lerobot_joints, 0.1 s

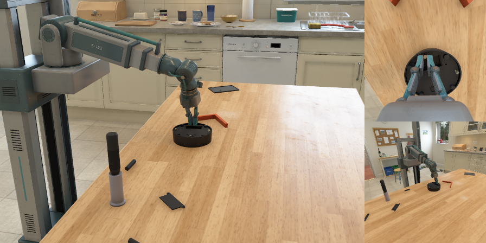R joints 2 75 38 38 15 -74 -87, 578 40 60, 4 25 -97, 99 -16 0, 8. Torso joints 685. Base. Camera 947 -1537 674, -24 90 -36, 97 25 -2
{"j1.pos": 2.1, "j2.pos": 75.4, "j3.pos": 38.0, "j4.pos": 38.0, "j5.pos": 15.5, "j6.pos": -74.1, "j7.pos": -86.9, "grip.pos": 9, "t1.pos": 685.0, "forward.pos": 0.0, "left.pos": 0.0, "turn_left.pos": 0.0}

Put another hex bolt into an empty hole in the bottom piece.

{"j1.pos": 2.2, "j2.pos": 75.1, "j3.pos": 36.6, "j4.pos": 36.5, "j5.pos": 15.7, "j6.pos": -72.8, "j7.pos": -86.9, "grip.pos": 0, "t1.pos": 684.8, "forward.pos": 0.0, "left.pos": 0.0, "turn_left.pos": 0.0}
